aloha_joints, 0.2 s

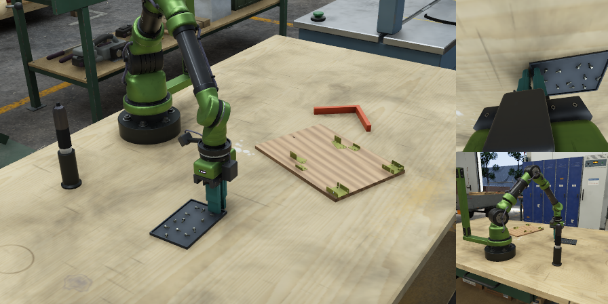R joints 31 37 5 101 -17 48 -42, 386 -204 775, 0 0 -100, 9 -100 0, 11. Camera 1064 -1059 1503, -53 70 -48, 80 59 -2
[0.548, 0.649, 0.079, 1.768, -0.290, 0.840, -0.741, 0.11]

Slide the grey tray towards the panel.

[0.552, 0.646, 0.080, 1.772, -0.290, 0.840, -0.746, 0.19]
